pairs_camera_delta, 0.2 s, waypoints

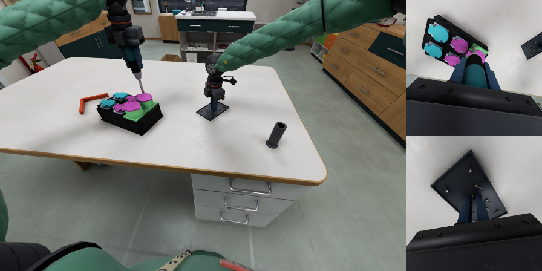R 52 -138 751, 0 70 72, 41 65 -64, 11. L -266 -274 577, 0 70 72, 99 8 -8, 36. Base. Camera 458, 0 -70 -72

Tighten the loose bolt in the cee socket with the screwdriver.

R: position x=+0 y=+1 z=+0 rotation rx=+0.1 ry=+0.0 rz=+0.0 grip=+1 | L: position x=+5 y=-12 z=-32 rotation rx=+0.1 ry=+0.1 rz=+0.0 grip=-5 | base forward=+0 left=+0 turn_left=+0.1
